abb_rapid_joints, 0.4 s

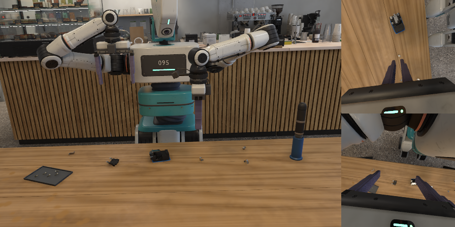R joints 106 49 -52 132 -45 116 -82, 230 -200 301, 0 0 -100, 0 100 0, 128. L joints 119 36 -112 111 -69 79 -25, 405 138 157, 0 -1 -100, -100 6 0, 17. Torso joints 281. Base. Camera 1406 72 552, -94 -4 -33, -3 100 -4
T_ROB_R: MoveAbsJ [106.2,48.7,-52.4,132.3,-44.6,115.6,-81.9], vmax, fine, tool0;
T_ROB_R: g_MoveTo 128.0;
T_ROB_L: MoveAbsJ [119.2,35.9,-111.5,111.2,-69.1,78.8,-25.0], vmax, fine, tool0;
T_ROB_L: g_MoveTo 17.3;
Set_torso [280.7];
Set_base [0.0,0.0,0.0];

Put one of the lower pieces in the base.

T_ROB_R: MoveAbsJ [106.4,48.6,-52.3,132.1,-44.5,115.8,-81.8], vmax, fine, tool0;
T_ROB_L: MoveAbsJ [115.9,36.6,-119.6,115.2,-76.2,69.8,4.3], vmax, fine, tool0;
Set_torso [279.4];
